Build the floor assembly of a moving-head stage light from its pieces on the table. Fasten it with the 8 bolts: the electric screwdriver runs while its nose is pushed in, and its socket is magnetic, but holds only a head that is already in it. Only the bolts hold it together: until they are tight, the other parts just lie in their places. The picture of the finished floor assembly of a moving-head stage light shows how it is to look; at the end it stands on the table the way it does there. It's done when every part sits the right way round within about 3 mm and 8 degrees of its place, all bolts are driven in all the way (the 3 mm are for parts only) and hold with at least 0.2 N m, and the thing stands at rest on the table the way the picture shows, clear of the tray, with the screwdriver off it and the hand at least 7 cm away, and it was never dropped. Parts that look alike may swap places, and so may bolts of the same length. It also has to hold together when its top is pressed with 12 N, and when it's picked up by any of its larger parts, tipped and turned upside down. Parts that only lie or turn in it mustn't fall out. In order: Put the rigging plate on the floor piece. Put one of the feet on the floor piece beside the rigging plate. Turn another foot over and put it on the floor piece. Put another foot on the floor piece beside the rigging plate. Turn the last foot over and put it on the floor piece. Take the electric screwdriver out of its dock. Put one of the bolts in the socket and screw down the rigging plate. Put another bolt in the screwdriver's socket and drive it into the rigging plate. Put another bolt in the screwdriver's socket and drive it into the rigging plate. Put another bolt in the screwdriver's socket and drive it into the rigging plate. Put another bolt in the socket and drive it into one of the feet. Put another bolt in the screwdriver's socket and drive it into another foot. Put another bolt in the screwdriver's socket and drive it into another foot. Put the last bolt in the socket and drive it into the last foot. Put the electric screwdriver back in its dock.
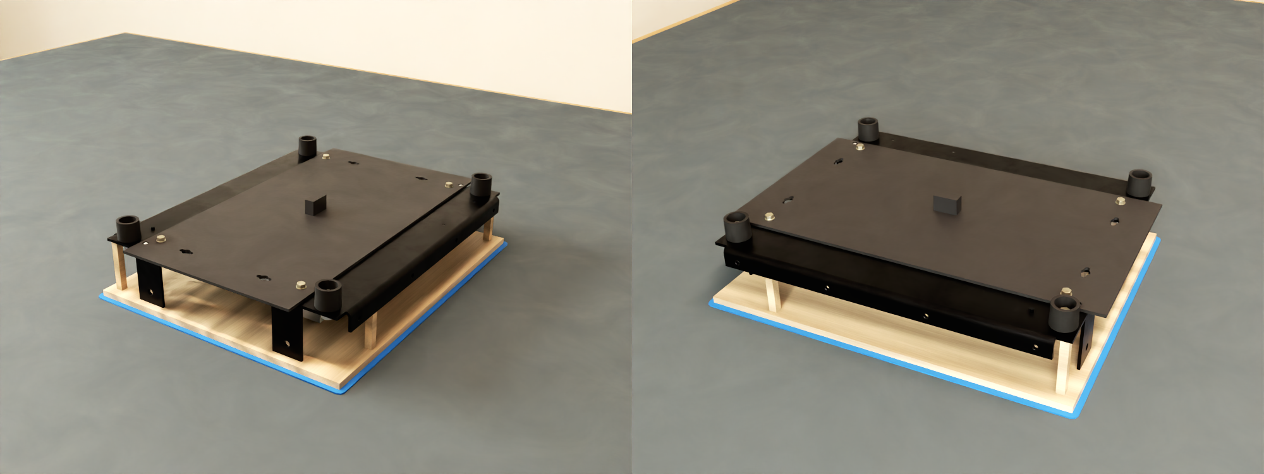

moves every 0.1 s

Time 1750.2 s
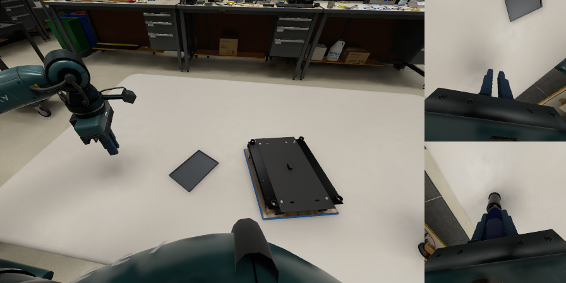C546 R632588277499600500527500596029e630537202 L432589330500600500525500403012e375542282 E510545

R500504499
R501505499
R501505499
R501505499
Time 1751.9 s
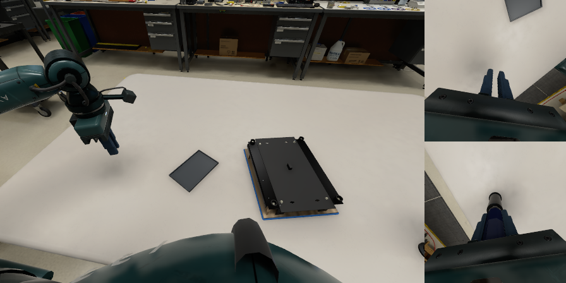C546 R632592277499600500527501596029e629537201 L432589330500600500525500403012e375542282 E510545

hold
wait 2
R500501500
hold
hold
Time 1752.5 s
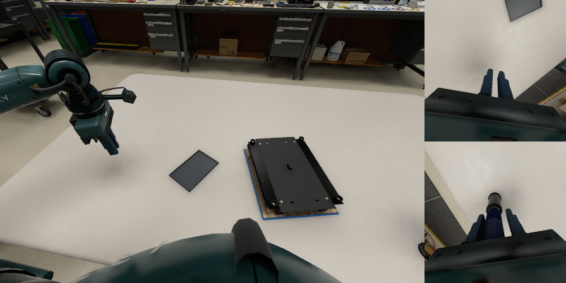C546 R632592277499600500527501596046e630537202 L432589330500600500525500403012e375542282 E510545

R500496499
R499490498
R499482498
R501473499
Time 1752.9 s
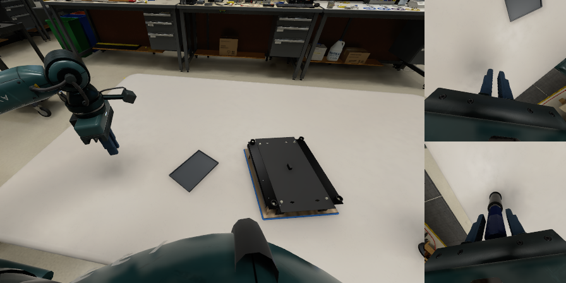C546 R632587276499600500527500596046e629537201 L432589330500600500525500403012e375542282 E510545

R502467501
R501464502
R500465501
R499467499
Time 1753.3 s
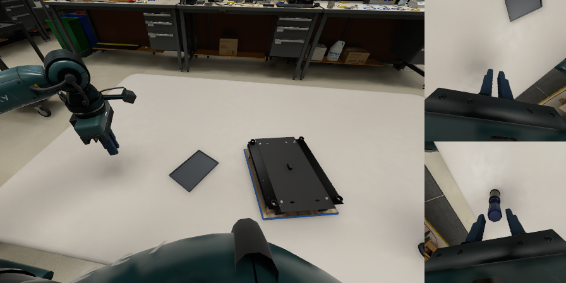C546 R633574277499600500527500596046e630537204 L432589330500600500525500403012e375542282 E510545

R499474499
R501482500
R501490500
R500496500
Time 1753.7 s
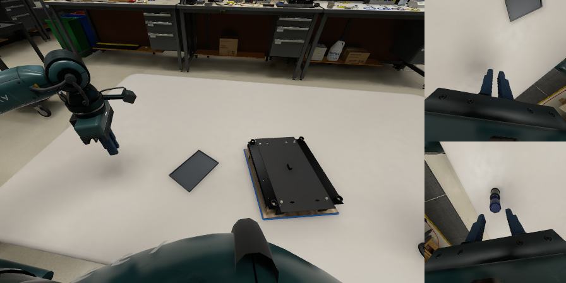C546 R633563277499600500527501596046e631537207 L432589330500600500525500403012e375542282 E510545

hold
hold
hold
hold
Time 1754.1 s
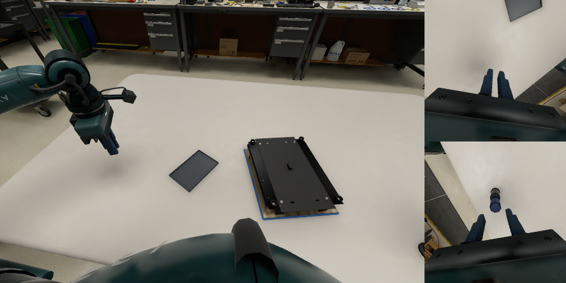C546 R633563277499600500527501596046e631537207 L432589330500600500525500403012e375542282 E510545

hold
hold
hold
hold
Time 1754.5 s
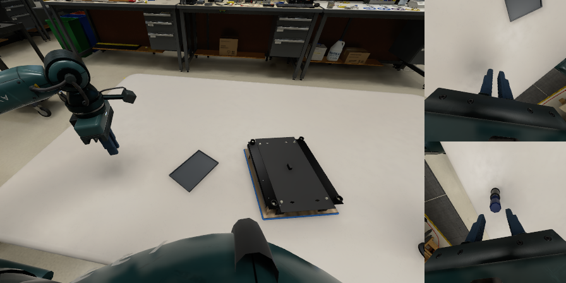C546 R633563277499600500527501596046e631537207 L432589330500600500525500403012e375542282 E510545

done
